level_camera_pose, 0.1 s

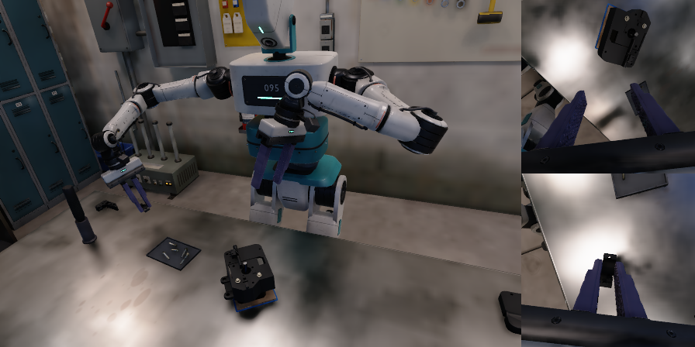R -470 625 960, 27 96 -7, -77 17 -62, 19. L -23 435 744, -35 94 -4, -69 -29 -66, 68. Base. Camera 703, -4 48 87, 100 9 0
R382656490527596493423517438019 L494609436465594496431471434068 B500500500

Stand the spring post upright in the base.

R390651484538592488422525443011 L484607432452588494438462432068
